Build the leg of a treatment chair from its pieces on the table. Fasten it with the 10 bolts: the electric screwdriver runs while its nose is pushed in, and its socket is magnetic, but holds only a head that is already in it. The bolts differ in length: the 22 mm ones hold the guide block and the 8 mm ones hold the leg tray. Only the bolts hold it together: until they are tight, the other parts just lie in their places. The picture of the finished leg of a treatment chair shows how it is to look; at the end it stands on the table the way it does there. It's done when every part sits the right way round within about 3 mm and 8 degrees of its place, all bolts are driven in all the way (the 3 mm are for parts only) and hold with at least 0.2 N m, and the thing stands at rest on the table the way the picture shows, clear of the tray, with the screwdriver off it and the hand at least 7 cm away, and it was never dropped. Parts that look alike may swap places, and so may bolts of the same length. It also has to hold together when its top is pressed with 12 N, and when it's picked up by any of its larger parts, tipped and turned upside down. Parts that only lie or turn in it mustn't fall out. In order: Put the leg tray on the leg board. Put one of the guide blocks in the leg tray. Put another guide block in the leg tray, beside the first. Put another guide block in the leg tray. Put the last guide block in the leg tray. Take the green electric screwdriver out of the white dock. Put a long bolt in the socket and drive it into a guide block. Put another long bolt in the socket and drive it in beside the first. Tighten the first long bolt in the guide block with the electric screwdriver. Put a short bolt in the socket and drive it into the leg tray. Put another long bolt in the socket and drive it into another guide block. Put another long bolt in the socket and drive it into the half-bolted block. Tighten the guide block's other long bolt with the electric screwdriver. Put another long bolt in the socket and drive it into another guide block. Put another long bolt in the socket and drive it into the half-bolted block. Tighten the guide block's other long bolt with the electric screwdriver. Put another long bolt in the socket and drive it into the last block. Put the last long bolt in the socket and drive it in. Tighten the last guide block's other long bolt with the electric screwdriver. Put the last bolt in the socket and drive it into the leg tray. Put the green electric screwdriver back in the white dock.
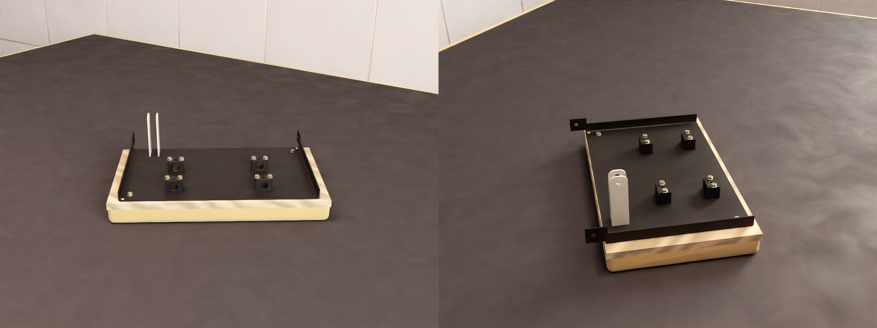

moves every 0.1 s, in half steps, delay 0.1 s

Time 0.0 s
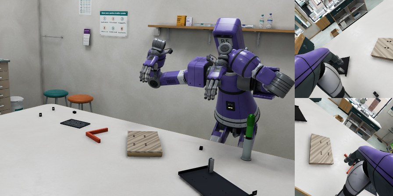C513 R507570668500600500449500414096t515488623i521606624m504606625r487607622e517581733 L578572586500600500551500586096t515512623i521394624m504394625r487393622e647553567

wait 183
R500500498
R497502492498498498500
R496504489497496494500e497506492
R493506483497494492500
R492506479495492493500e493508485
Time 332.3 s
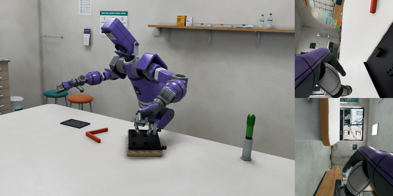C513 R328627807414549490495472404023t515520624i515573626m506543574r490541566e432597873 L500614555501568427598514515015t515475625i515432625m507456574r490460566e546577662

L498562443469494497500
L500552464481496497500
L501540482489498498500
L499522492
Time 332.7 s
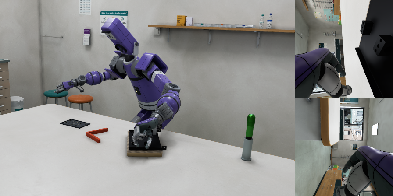C513 R328627807414549490495472404023t515520624i515573626m506543574r490541566e432597873 L500624547504556417598515515015t515475625i515432625m507456574r490460566e535588660

hold
hold
hold
hold
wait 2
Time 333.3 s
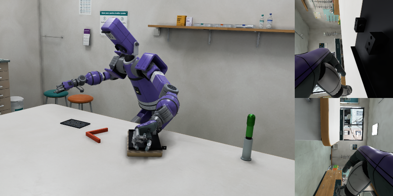C513 R328627807414549490495472404023t515520624i515573626m506543574r490541566e432597873 L500625546504555417598514515015t515475625i515432625m507456574r490460566e534589660

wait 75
L500494500
L500484500
L500466500
L502446500e520464499
L502430500
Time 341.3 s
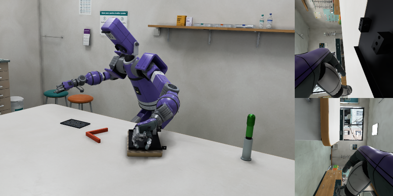C513 R328627807414549490495472404023t515520624i515573626m506543574r490541566e432597873 L500621546504555417598514515015t515475625i515432625m507456574r490460566e537585660

L500422502
L498432502
L500448502
L500468500
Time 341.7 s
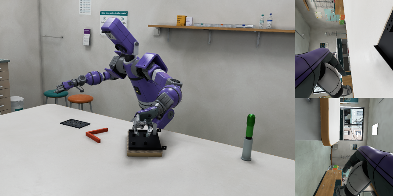C513 R328627807414549490495472404023t515520624i515573626m506543574r490541566e432597873 L500607546505555417598514515015t515475625i515432625m507456574r490460566e540578659

hold
hold
hold
hold
hold
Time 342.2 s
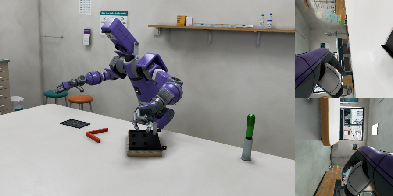C513 R328627807414549490495472404023t515520624i515573626m506543574r490541566e432597873 L500604546504555417598514515015t515475625i515432625m507456574r490460566e540578659

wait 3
B503504508
B508513522
B513522538
B517528547
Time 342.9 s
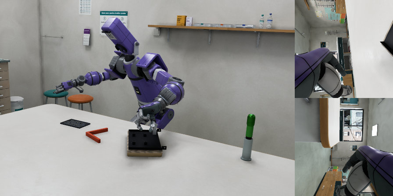C513 R328628797414549486499471404023t515520624i515573626m506543574r490541566e428597865 L509603544508555417597514519015t515475625i515432625m507456574r490460566e548578657

B518528549
B515524542
B510515528
hold
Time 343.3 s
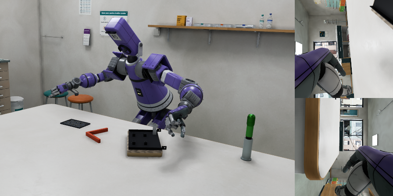C513 R329627763417549476511472405023t515520624i515573626m506543574r490541566e420597845 L542604535518556419594514531015t515475625i515432625m507456574r490460566e564578653

hold
hold
hold
hold
